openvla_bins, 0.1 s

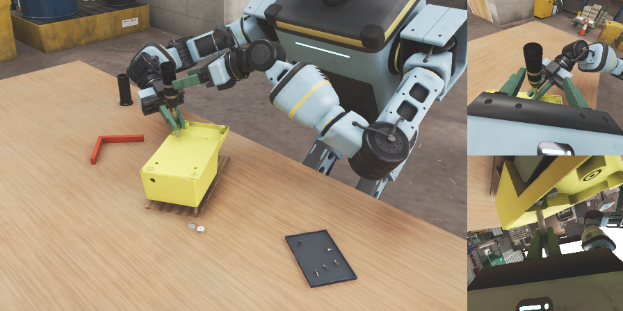R -138 -78 1124, 49 73 -47, 86 -34 38, 11. L -113 -181 1078, -88 16 44, 34 -43 84, 75. Base. Camera 656, 0 -86 -51

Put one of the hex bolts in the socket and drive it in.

128 128 128 128 128 128 0 128 128 128 128 128 128 173 128 128 128
